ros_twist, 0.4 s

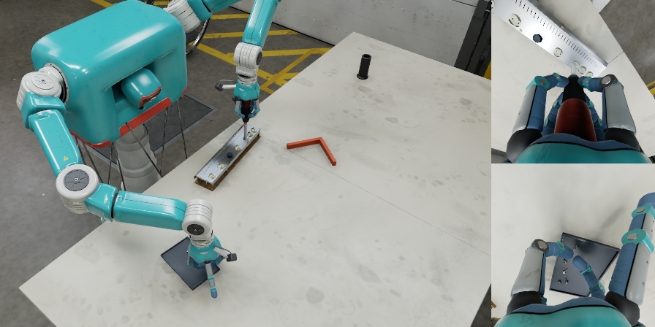R 587 -233 21, 4 6 -100, -61 -79 -7, 4, tips 0 -9 111, 96 0 108, 0 9 111, -95 0 109. L 356 219 159, -2 -2 -100, -100 0 2, 23, tips 0 19 121, 18 0 121, 0 -17 121, -18 0 121. Base. Camera 1098 -713 1091, -45 56 -70, 78 63 0

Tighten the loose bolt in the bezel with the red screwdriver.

right_twist: {linear: {x: 0.000, y: 0.000, z: -0.001}, angular: {x: 0.00, y: 0.00, z: 0.00}}
right_gripper: {position: 0.005}
right_thumb: {thumb_x: 0.000, thumb_y: 0.000, thumb_z: 0.000}
right_index: {index_x: 0.000, index_y: 0.000, index_z: 0.000}
right_middle: {middle_x: 0.000, middle_y: 0.000, middle_z: 0.000}
right_ring: {ring_x: 0.000, ring_y: 0.000, ring_z: 0.000}
left_twist: {linear: {x: 0.000, y: -0.001, z: -0.010}, angular: {x: 0.00, y: 0.00, z: 0.00}}
left_gripper: {position: 0.007}
left_thumb: {thumb_x: 0.000, thumb_y: 0.000, thumb_z: 0.000}
left_index: {index_x: 0.000, index_y: 0.000, index_z: 0.000}
left_middle: {middle_x: 0.000, middle_y: 0.000, middle_z: 0.000}
left_ring: {ring_x: 0.000, ring_y: 0.000, ring_z: 0.000}
cmd_vel: {linear: {x: 0.000, y: 0.000}, angular: {z: 0.000}}
